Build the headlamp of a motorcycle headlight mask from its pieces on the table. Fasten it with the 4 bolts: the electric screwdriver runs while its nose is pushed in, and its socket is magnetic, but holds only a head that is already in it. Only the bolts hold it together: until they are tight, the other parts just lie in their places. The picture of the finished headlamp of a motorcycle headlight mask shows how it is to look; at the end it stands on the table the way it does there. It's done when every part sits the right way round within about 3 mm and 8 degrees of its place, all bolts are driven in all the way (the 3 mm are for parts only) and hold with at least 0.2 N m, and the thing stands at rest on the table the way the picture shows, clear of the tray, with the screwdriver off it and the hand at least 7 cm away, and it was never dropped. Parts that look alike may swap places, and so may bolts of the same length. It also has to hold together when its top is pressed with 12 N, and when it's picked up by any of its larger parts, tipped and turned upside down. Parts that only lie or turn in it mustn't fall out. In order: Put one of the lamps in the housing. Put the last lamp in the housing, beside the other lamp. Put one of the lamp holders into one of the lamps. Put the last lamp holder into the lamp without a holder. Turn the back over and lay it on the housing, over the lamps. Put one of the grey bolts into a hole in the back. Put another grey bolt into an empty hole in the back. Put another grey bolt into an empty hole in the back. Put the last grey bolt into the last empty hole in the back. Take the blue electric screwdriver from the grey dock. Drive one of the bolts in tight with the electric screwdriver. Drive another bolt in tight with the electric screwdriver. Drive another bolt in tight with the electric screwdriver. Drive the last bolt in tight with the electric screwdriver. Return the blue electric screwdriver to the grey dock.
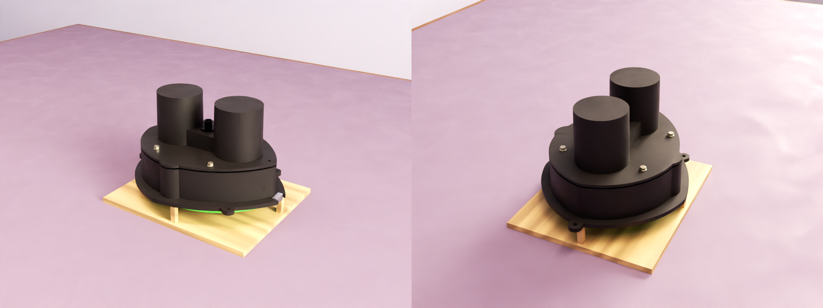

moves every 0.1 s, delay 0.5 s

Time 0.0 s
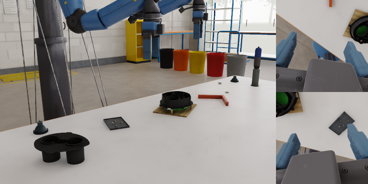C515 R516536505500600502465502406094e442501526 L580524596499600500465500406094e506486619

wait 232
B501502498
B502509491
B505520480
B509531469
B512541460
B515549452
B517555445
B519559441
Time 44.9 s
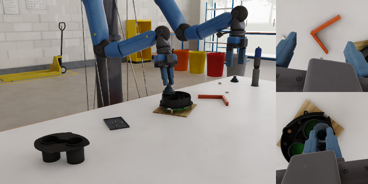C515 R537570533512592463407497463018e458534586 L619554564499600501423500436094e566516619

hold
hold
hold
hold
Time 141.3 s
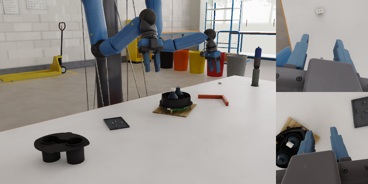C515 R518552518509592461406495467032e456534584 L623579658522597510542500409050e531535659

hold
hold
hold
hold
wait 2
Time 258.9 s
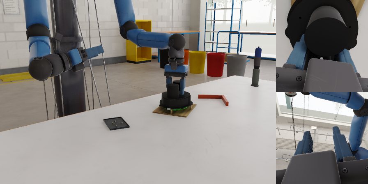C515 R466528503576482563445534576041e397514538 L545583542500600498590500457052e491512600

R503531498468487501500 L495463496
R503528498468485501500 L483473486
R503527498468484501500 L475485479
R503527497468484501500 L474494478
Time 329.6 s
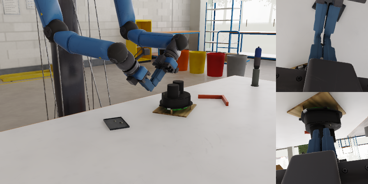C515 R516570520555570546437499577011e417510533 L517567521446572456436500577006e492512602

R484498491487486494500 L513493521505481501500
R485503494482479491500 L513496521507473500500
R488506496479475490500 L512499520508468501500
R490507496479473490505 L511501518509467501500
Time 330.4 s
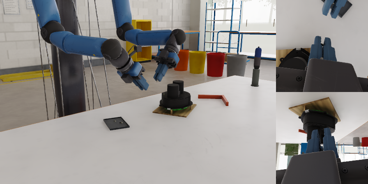C515 R509569516553573543423519561011e413512534 L523563529459575448418495557006e485514610

R493505497482471491500 L509503518509466500500
R493505497482471492500 L510504519509467500500
R493505498483470492500 L510506519509467501500
R494505497484469493500 L510508519508466501500
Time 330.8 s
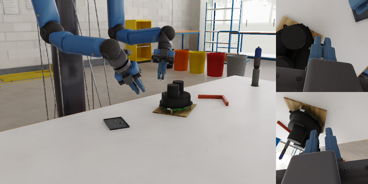C515 R505572514548578541412546515016e412512535 L528563537486582444401488508006e473515619

R494505497484469493500 L510511519508467501500
R493504497484469493500 L508516518508470501500
R492504497485468493500 L506517515507475501500
R493504497486468494500 L504515510504484501500
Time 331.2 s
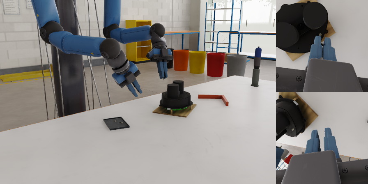C515 R502574512542583538425555464013e412512535 L532565546512589455410490457006e466514626

R494504497486468494500 L503513505502491500500
R494503497487467494500 L503511502
R494503498487467495500 L503509500
R493504498488467495500 L503508498
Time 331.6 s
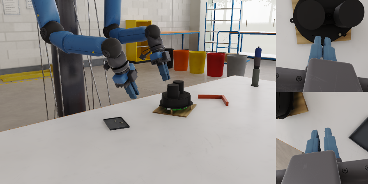C515 R499576511535587535459548422013e413512535 L536570554527593476441497419006e467514627

R492504497489467496500 L503506498
R492504496489466496500
R493504497490466496500
R493505497491466497500
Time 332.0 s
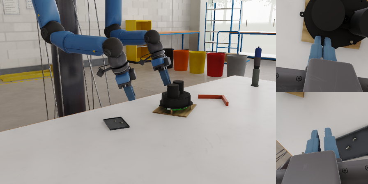C515 R496578510527591532507531405013e413512535 L538576557531594485456500410006e468514626

R493504497492466498500
R492504497492465498500
R492505497493465498500
R492506497494465499500
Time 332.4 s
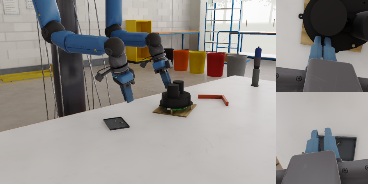C515 R493580508519594527556513418013e414512535 L539579556530594485456500410006e469514625

R492505497495465499500
R490505497495465500500
R489505497496464501500
R489506496498464502500
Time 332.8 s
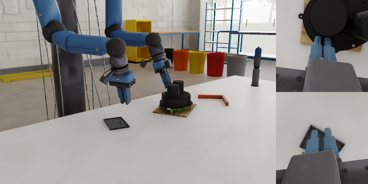C515 R489582507510597523590501456013e415511535 L539579556530594485456500410006e469514625

R489507496499467502500
R490507496500471502500 L500500500
R491507497501477502500
R490508497501487502500
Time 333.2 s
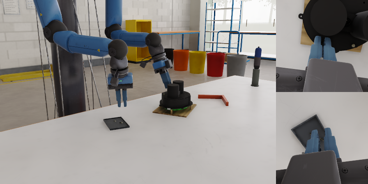C515 R486585506501598518600497509013e416511535 L539579556530594485456500410006e469514625

R491510498500495501500
R494510499
R496508500
R498504500
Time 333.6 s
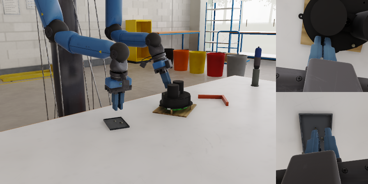C515 R481588504490598515583500556013e418510534 L539579556530594485456500410006e469514625

R500501500500500500500
hold
hold
hold
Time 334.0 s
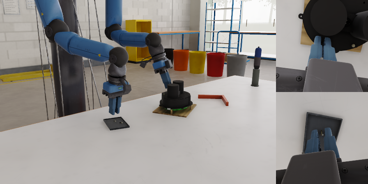C515 R477592503487598514575500566013e418510534 L539579556530594485456500410006e469514625

hold
hold
hold
hold
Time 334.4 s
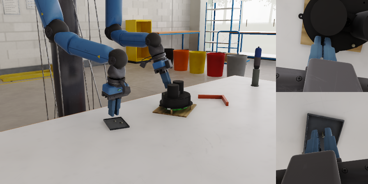C515 R477593503487598514575500566013e418510534 L539579556530594485456500410006e469514625

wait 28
L500500500
L500502500
L501503499499500500500
L502503499499500499500
L502504499499500499500
L502504499498500499500
L502502499
hold
hold
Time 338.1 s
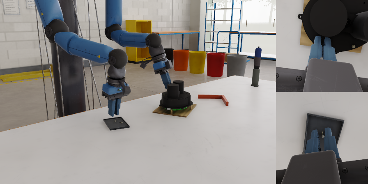C515 R477593503487598514575500566013e418510534 L540580556531594484456499410006e469514625

hold
hold
hold
L500500500
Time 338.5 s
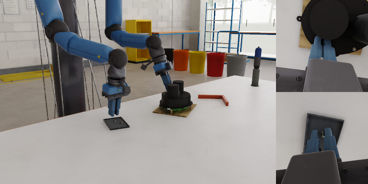C515 R477593503487598514575500566013e418510534 L540581555532593483456498410006e469514625

L500501500
hold
L501501500
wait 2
L500501501
hold
L499501500
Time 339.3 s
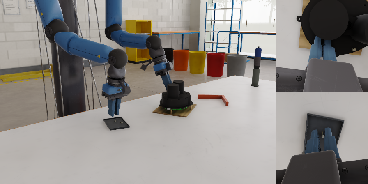C515 R477593503487598514575500566013e418510534 L541581555532593483456498410006e469514625

hold
L499501499
L500501499
hold
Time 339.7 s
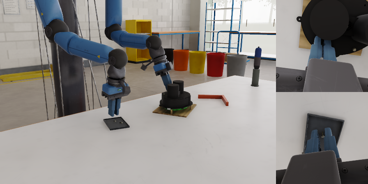C515 R477593503487598514575500566013e418510534 L541581555532593482456498410006e469514625

L501501500500500500500
hold
L501501501
L500501502
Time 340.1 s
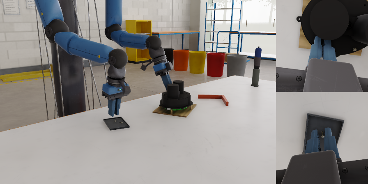C515 R477593503487598514575501566013e418510534 L540581555532593483456499410006e469514625

hold
L499501500
L498502499
L499501499
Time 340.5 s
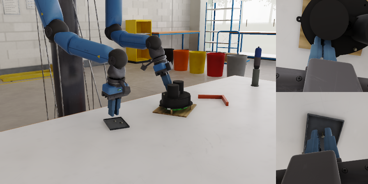C515 R477593503487598514575500566013e418510534 L541581555532593483456499410006e469514625

L500501500
hold
hold
hold
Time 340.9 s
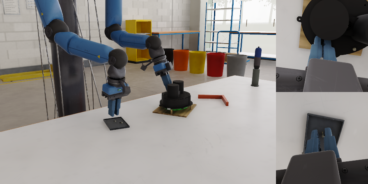C515 R477593503487598514575500566013e418510533 L540581555532593483456499410006e469514625

hold
hold
hold
hold
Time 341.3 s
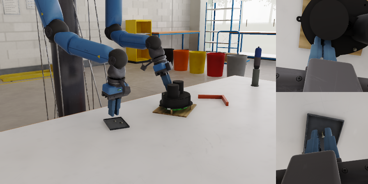C515 R477593503487598514575500566013e418510534 L540581555532593483456499410006e469514625

L501501500
hold
L502501499
L502501500
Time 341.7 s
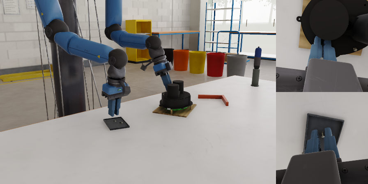C515 R477593503487598514575500566013e418510534 L540581555532593483456499410006e469514625

L501501502
L500501502
L498501501
L498501500
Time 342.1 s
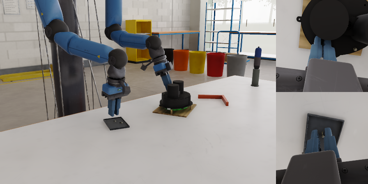C515 R477593503487598514575500566013e418510534 L541581555532593483456499410006e469514625

L498502499
L499501498
L501501498
R500500499
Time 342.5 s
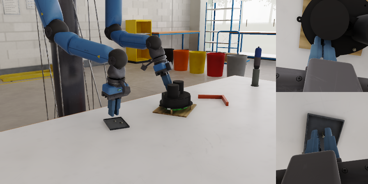C515 R477593503487598514575500566013e418510533 L541581556532593482456498410006e469514625

L502501500
L502501501
L501501502
L500501501
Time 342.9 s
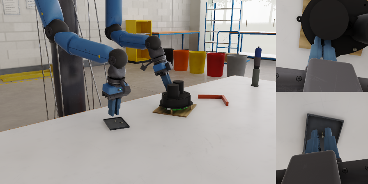C515 R477593503487598514575501566013e418510534 L540581555533593483456499410006e469514625

L499501501
L498501500
L498501499
L499502499
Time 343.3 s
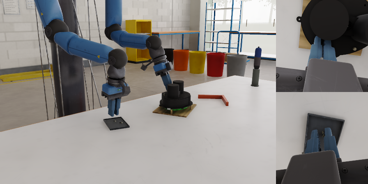C515 R477593503487598514575500566013e418510533 L541581555532593482455498410006e469514625

L501501499
hold
L501502500
hold
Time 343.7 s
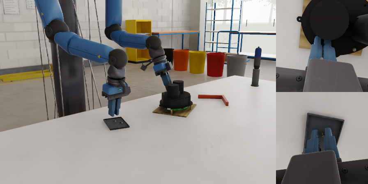C515 R477593503487598514575501566013e418510533 L540581555532593482456499410006e469514625

hold
L500501501
L500501500
hold
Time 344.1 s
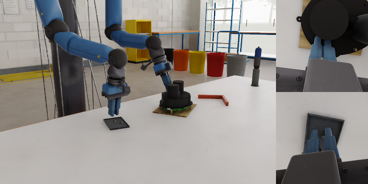C515 R477593503487598514575500566013e418510533 L541581555532593483456499410006e469514625

hold
hold
hold
hold
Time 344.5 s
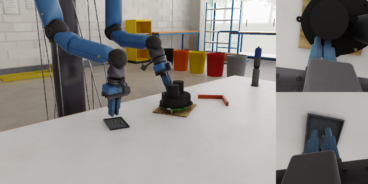C515 R477593503487598514575500566013e418510533 L541581555532593482456498410006e469514625

hold
hold
hold
hold
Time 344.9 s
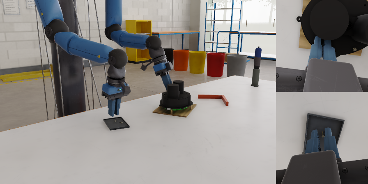C515 R477593503487598514575500566013e418510533 L541581555532593483456499410006e469514625

hold
hold
hold
hold
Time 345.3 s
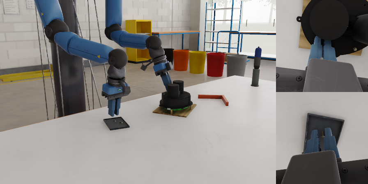C515 R477593503487598514575500566013e418510533 L541581555532593483456499410006e469514625

hold
hold
hold
hold
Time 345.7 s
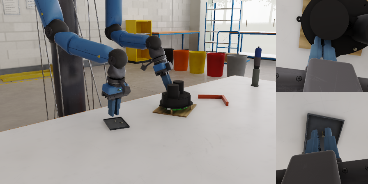C515 R477593503487598514575500566013e418510533 L541581555532593483456499410006e469514625

hold
hold
hold
hold
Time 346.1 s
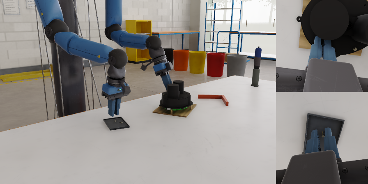C515 R477593503487598514575500566013e418510533 L541581555532593483456499410006e469514625

hold
hold
hold
hold
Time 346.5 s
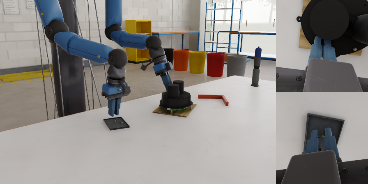C515 R477593503487598514575500566013e418510533 L541581555532593483456499410006e469514625

hold
hold
hold
hold
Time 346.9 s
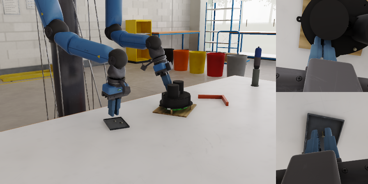C515 R477593503487598514575500566013e418510533 L541581555532593483456499410006e469514625

hold
hold
hold
hold
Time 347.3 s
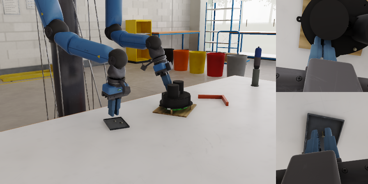C515 R477593503487598514575500566013e418510533 L541581555532593483456499410006e469514625

hold
hold
hold
hold
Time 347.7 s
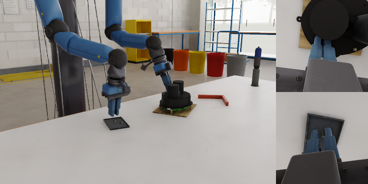C515 R477593503487598514575500566013e418510533 L541581555532593483456499410006e469514625

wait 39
L500502500
hold
hold
hold
hold
hold
hold
hold
L499502500
hold
hold
L500503499
hold
L501502500
hold
L500502501
hold
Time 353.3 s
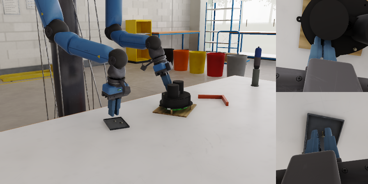C515 R477593503487598514575501566013e418510533 L541581555533593482456499410006e469514625

L499503501
L499502500
hold
hold
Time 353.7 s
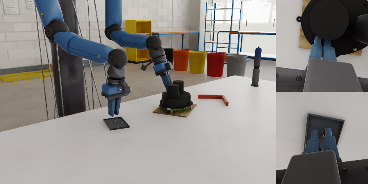C515 R477593503487598514575500566013e418510533 L541581555532593482455499410006e469514625

L500503500
hold
hold
hold
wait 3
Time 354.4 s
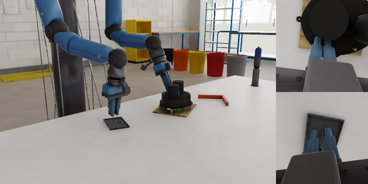C515 R477593503487598514575500566013e418510533 L540581555533593482456499410006e469514625

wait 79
L500501500
L499500500
hold
L500500500
hold
hold
hold
hold
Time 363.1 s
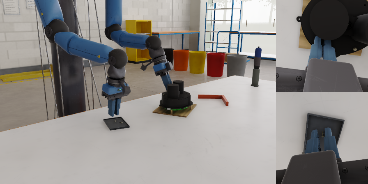C515 R477593503487598514575500566013e418510533 L540581555532593483456499410006e469514625

hold
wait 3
L500501500
L500502499
L500503499
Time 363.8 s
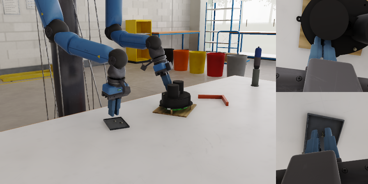C515 R477593503487598514575500566013e418510533 L540581555532593483456499410006e469514625

hold
hold
hold
hold
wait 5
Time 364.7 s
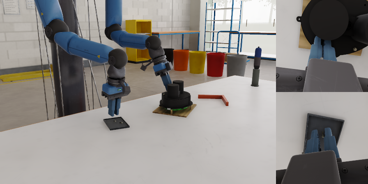C515 R477593503487598514575500566013e418510533 L540581555533593483456499410006e469514625

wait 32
L500502500
L500501500
L499500500500500500500
L499499501499500497500
L499498501498500495500
L499498500498500497500
hold
L500500500
R500500500
